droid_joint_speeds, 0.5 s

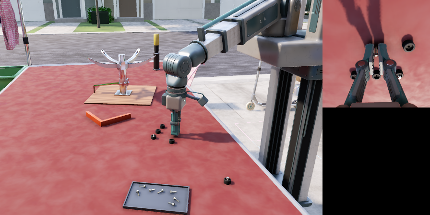R joints -30 73 75 76 0 -73 61, 555 295 22, 1 0 -100, 51 86 1, 6. Torso joints 694. Base. Camera 783 1169 456, -19 -91 -36, -98 20 0

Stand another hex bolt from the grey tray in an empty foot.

[0.00, -0.01, 0.001, 0.001, 0.00, 0.01, 0.00, 1.00, 0.000, 0.000, 0.000, 0.000]
